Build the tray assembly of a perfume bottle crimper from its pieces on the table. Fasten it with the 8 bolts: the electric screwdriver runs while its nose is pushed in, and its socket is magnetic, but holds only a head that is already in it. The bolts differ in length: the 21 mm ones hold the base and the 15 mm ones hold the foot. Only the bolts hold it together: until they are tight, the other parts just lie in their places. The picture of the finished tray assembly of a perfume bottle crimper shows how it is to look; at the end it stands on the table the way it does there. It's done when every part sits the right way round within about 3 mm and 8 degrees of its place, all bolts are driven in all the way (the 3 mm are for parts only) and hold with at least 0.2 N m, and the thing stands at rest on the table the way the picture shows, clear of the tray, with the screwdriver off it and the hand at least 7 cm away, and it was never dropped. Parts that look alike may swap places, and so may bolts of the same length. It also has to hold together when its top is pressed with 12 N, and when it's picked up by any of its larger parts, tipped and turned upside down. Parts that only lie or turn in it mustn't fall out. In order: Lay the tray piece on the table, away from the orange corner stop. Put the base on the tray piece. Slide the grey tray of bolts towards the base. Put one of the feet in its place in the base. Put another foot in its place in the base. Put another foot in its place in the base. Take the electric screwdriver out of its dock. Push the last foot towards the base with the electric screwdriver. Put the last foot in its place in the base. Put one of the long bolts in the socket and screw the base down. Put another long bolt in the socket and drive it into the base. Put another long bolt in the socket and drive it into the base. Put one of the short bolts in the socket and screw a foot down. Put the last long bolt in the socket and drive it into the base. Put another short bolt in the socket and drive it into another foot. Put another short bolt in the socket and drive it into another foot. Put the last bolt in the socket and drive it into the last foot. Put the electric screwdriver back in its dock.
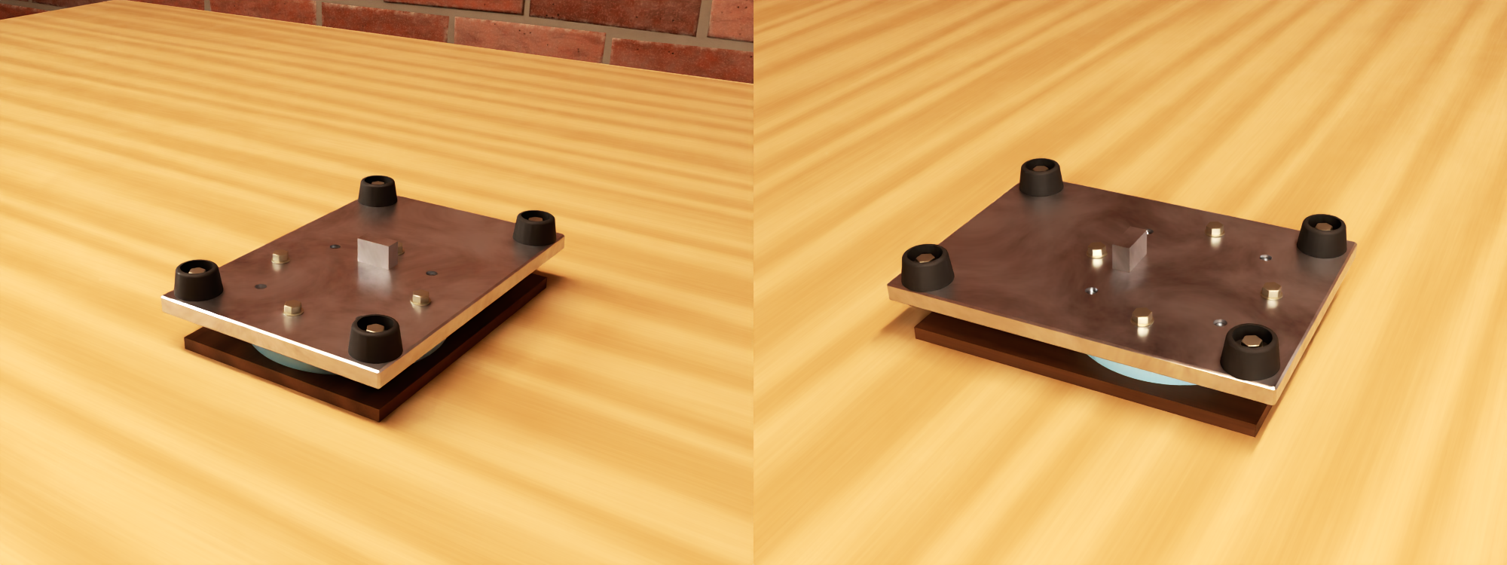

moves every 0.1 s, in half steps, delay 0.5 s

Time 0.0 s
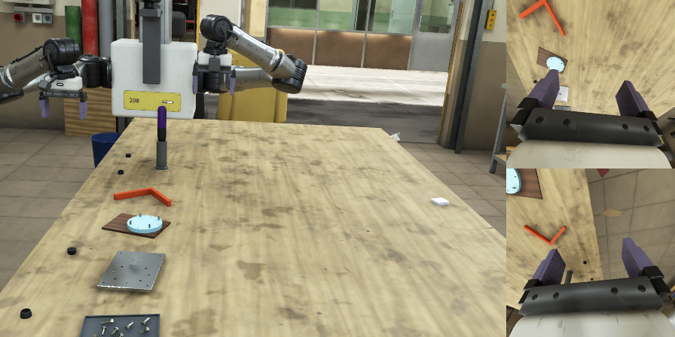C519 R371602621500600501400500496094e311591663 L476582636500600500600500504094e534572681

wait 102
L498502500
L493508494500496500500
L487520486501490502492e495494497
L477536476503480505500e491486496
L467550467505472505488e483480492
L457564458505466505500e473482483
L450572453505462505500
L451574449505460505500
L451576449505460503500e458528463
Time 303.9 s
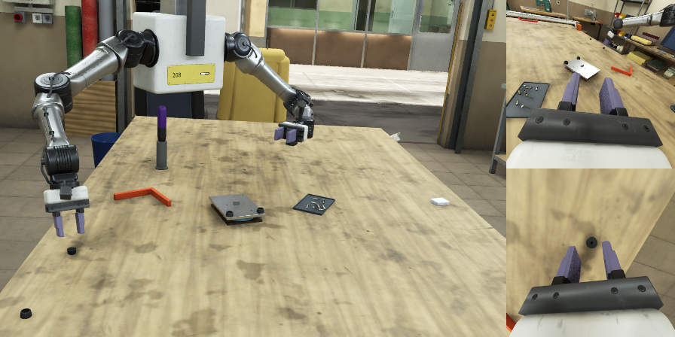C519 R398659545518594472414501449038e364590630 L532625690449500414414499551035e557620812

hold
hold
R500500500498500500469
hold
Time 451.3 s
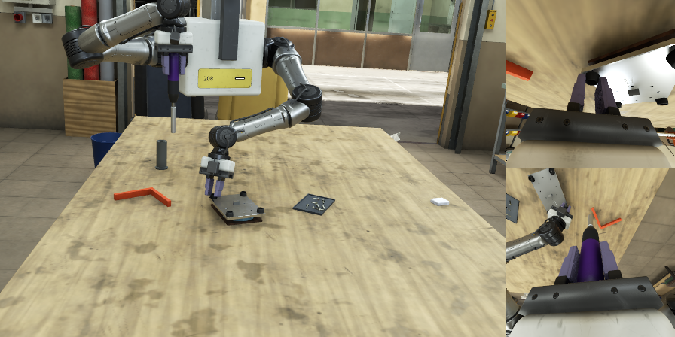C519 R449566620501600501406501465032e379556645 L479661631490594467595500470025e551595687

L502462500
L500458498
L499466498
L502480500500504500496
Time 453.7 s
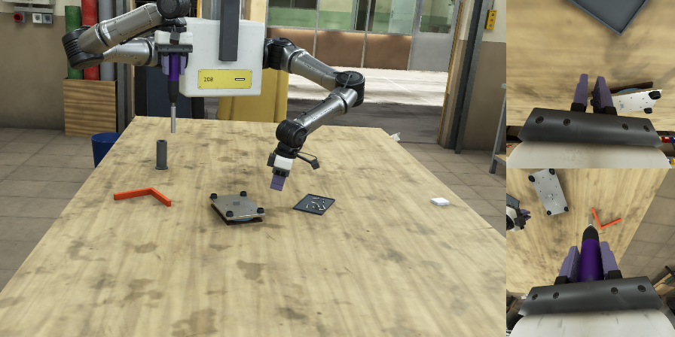C519 R449566620501600501406501465032e379556645 L533658647483599503476499403013e591582704

L537514507499530498500
L516514504499514498500
L504508501
L500502500500500500500
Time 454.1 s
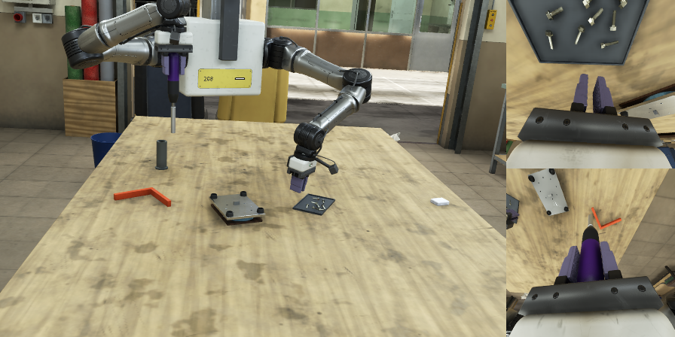C519 R449566620501600501406501465032e379557645 L550660652490599506436498423013e598580710

hold
hold
hold
hold
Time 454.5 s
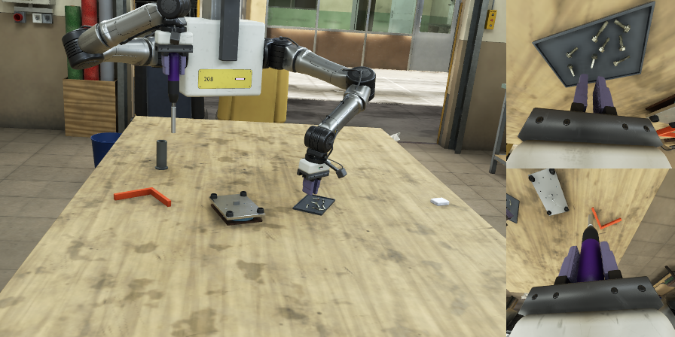C519 R449566620501600501406501465032e379557645 L557663654494600506422499438013e599581712

hold
hold
hold
hold
hold
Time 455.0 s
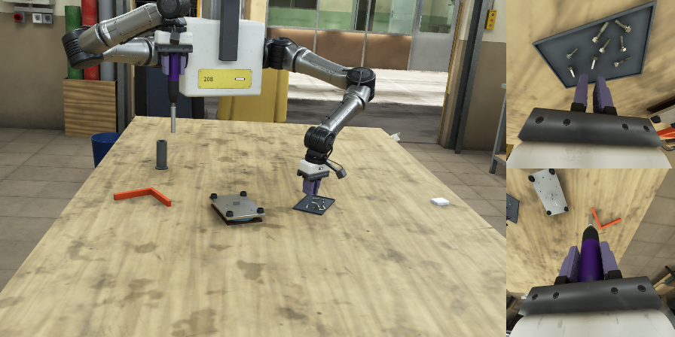C519 R449566620501600501406501465032e379557645 L557663654493600506422499437013e599581712

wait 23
L501506496
L504512493
L506520491
L509528490
L506528493
L501520496
hold
hold
L500500500500500500495
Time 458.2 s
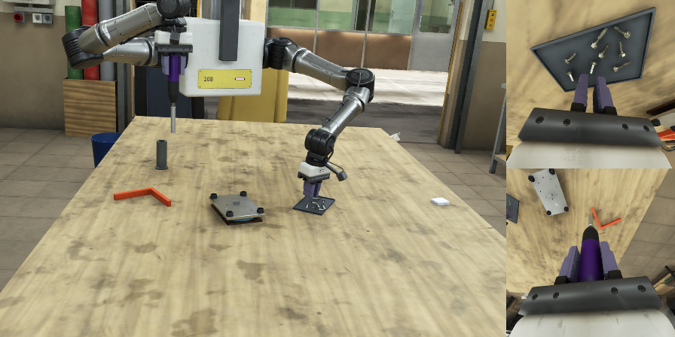C519 R449566620501600501406501465032e379557645 L558666652493600506422499437013e598583711

hold
L500500500500500500495
hold
L500500500500500500497
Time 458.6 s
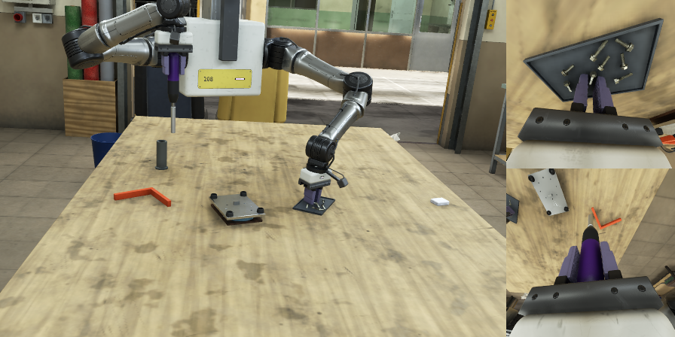C519 R449566620501600501406501465032e379557645 L558669652494600506422499437013e597585711

hold
L500500500500500500497
hold
hold
hold
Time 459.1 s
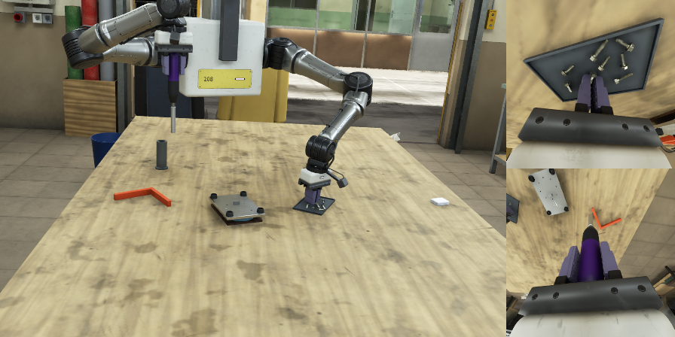C519 R449566620501600501406501465032e379557645 L558670652494600506422499437004e597585711

hold
hold
hold
hold
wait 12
